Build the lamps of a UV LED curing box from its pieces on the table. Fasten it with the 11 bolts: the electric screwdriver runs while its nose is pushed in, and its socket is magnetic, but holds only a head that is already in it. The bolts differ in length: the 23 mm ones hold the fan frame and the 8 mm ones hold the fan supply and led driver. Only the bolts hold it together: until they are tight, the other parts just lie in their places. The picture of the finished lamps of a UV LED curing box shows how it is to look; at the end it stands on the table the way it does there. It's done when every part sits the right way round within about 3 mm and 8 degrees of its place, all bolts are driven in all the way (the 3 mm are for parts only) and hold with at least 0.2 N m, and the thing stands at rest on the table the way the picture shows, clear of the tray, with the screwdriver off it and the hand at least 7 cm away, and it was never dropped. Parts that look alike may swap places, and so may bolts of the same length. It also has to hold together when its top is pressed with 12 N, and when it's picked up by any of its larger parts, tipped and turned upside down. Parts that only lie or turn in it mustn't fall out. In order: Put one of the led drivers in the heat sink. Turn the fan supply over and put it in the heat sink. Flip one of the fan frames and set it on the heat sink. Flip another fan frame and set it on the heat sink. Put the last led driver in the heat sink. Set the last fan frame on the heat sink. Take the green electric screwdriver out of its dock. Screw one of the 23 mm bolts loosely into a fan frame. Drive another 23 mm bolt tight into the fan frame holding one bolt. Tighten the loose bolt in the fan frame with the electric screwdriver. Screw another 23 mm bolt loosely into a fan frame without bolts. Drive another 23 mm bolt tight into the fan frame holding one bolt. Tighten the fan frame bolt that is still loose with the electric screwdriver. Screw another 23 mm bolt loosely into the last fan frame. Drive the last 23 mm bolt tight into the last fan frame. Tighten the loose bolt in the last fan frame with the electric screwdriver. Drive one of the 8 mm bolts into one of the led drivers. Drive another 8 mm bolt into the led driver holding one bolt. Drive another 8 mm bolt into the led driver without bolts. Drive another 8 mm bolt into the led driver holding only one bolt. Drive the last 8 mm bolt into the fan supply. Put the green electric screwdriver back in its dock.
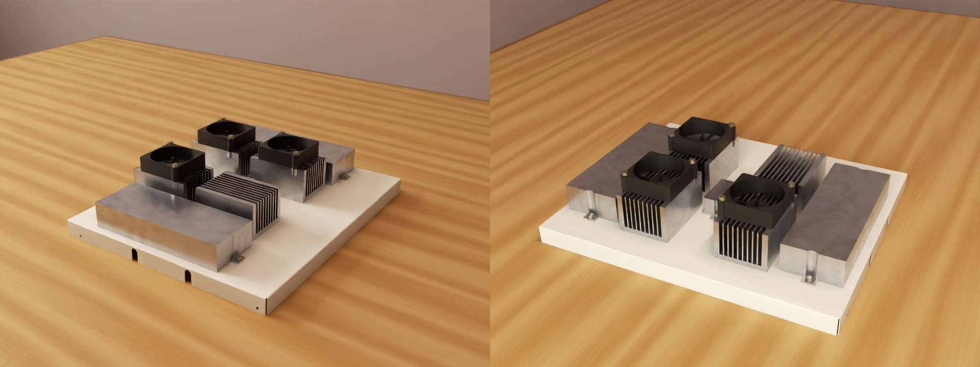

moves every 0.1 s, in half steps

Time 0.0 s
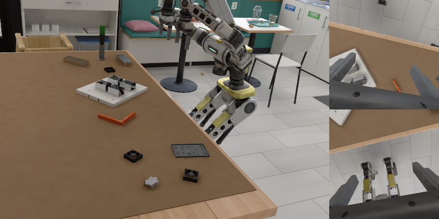C526 R515639775500600500462500592110e517616839 L536628696500600500539500408110e595606673

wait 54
R500498500 L500498500
R500488500 L500488500e500488500
R500474500e500472500 L500474500e500472500
R500460500e500458500 L500460500e502458499
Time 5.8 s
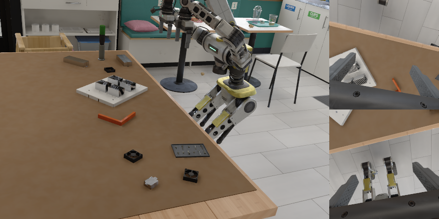C526 R515636775500600500462500592110e517613839 L536624696500600500539500408110e595603673

R500450500e500450500 L500450500e500450500
R500442500e498442501 L500442500e499442498
R500440500e498438501 L500440500e499436496
R500440500e494436502 L500440500e499434493
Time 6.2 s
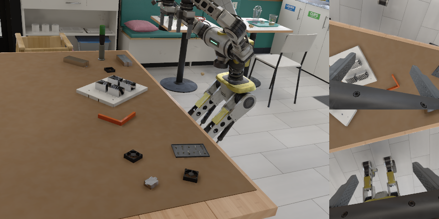C526 R515623775500600500462500592110e518601839 L536612696500600501539501408110e596591674

R500444500e491440502 L500444500e498436489
R500452500e490446503 L498452501e497444484
R500466500e487458503 L498466501e497454481
R500480500e487474503 L500480500e497468481
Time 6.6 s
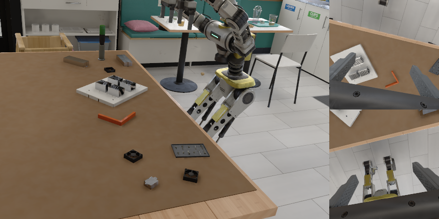C526 R515613775500600500462500592110e518591839 L536601697500600501538501408110e596581675

hold
hold
hold
hold
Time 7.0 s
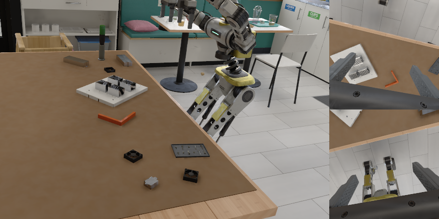C526 R515612775500600500462500592110e517590839 L536601696500600500539500408110e595579673

hold
hold
B500500502
R500500494500498500500 L505500496500498500500 B500500510
R501500483500496500500 L512500487500496500500 B500500522
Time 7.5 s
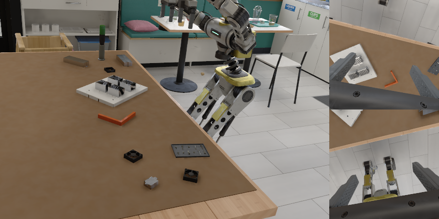C526 R515612774500600500460500592110e516590838 L537601695500600500540500408110e597579673

R504500470500492500500 L524500476500492500500e529498488 B500500535
R504500465500490500500 L532500473500490500500 B500500546
R508500467500490500500 L533498477500490500500e536498487 B500500555
R508500469500492500500 L530500480500492500500 B500500562
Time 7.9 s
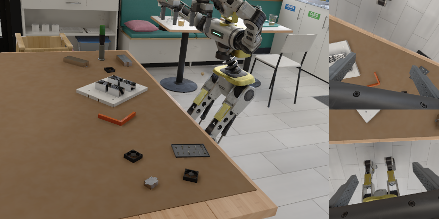C526 R519612753500600500442500582110e510589817 L556601681500600500558500418110e619579669

R509500474500492500500 L527500485500492500500e529500494 B500500568
R507500478500494500500 L524500488500492500500 B500500573
R507498483498494501500 L520498493 B500500575
R505498490 L513498497500498500500e513498502 B500500575
